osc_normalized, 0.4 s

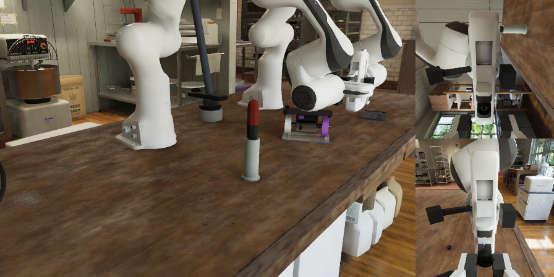R 541 20 200, 0 100 0, 100 0 0, 15. L 541 59 199, 0 -100 0, 0 0 -100, 26. Camera 974 -1153 396, -62 72 -30, 76 65 0

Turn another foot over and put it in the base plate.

[0.000, -0.001, 0.000, 0.000, 0.000, 0.000, 1.00, 0.006, -0.028, 0.000, 0.000, 0.000, 0.000, 0.35]
